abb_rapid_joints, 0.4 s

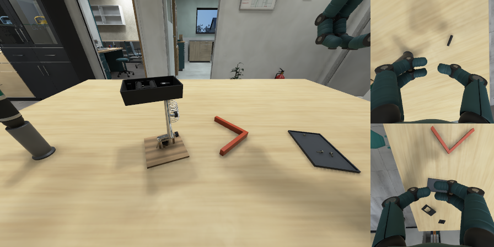R joints 72 68 -38 113 93 -109 60, 424 -254 258, -1 -2 -100, 100 -1 -1, 6, tips 0 -12 129, 12 11 131, -12 11 131. L joints 65 95 -62 87 100 -79 -107, 435 527 169, -1 0 -100, 43 90 0, 18, tips 0 18 130, 12 -17 131, -12 -17 131. Torso joints 468. Base. Head 0 35. Camera 195 0 274, 82 0 -57, 0 -100 0
T_ROB_R: MoveAbsJ [72.5,67.8,-37.9,112.6,92.6,-109.3,59.7], vmax, fine, tool0;
T_ROB_R: g_MoveTo 5.9;
T_ROB_R: Set_thumb [0.0,-11.8,129.5];
T_ROB_R: Set_index [11.5,11.0,130.8];
T_ROB_R: Set_middle [-11.5,11.5,131.0];
T_ROB_L: MoveAbsJ [65.5,94.6,-62.3,86.9,99.9,-79.3,-106.9], vmax, fine, tool0;
T_ROB_L: g_MoveTo 18.3;
T_ROB_L: Set_thumb [0.0,18.4,129.9];
T_ROB_L: Set_index [11.5,-17.1,131.0];
T_ROB_L: Set_middle [-11.5,-17.0,131.0];
Set_torso [467.9];
Set_base [0.0,0.0,0.0];
Set_head [0.1,35.1];

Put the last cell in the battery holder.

T_ROB_R: g_MoveTo 6.1;
T_ROB_R: Set_thumb [0.0,-11.7,129.5];
T_ROB_R: Set_index [11.5,10.6,130.8];
T_ROB_R: Set_middle [-11.5,11.6,131.2];
T_ROB_L: MoveAbsJ [56.6,90.7,-63.9,75.4,100.6,-70.0,-125.9], vmax, fine, tool0;
T_ROB_L: g_MoveTo 18.0;
T_ROB_L: Set_thumb [0.0,18.6,130.0];
T_ROB_L: Set_index [11.5,-17.2,130.9];
T_ROB_L: Set_middle [-11.5,-17.1,131.0];
Set_base [0.1,0.0,0.0];
